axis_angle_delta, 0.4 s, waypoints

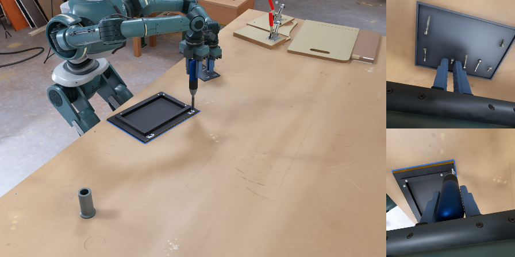R 526 -52 186, 0 -1 -100, 99 -17 0, 35. L 425 303 15, 0 0 -100, -91 42 0, 11. Base. Camera 1247 -1395 991, -39 72 -58, 88 48 2

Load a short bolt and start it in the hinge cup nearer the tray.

right position: 0.0 0.0 -0.2; rotation: -0.67 0.71 -0.22 0.1; gripper: 0.0
left position: 0.1 0.2 -0.1; rotation: 0.91 0.40 0.07 0.5; gripper: 0.0
base: 0.0 0.0 0.0
